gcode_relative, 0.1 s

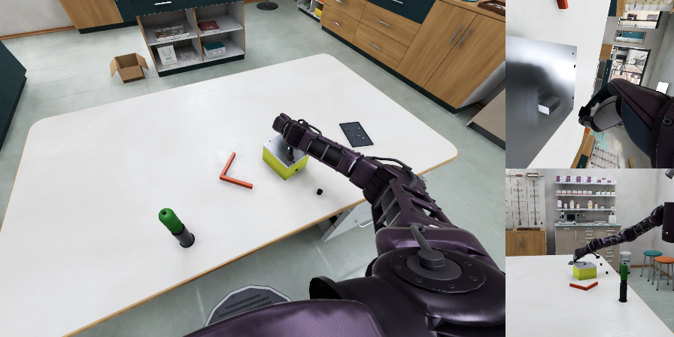R 635 -329 886, 47 -63 -62, 81 59 0, 5, tips 13 27 104, 13 52 105, 6 38 54, -9 35 48, -18 35 44. Base. Head -18 54. Camera 121 -26 1427, 56 -18 -81, -31 -95 0

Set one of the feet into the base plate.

G91 G1 X0.2 Y0.1 Z-4.8 A0.0 B0.0 C0.0 S0.0
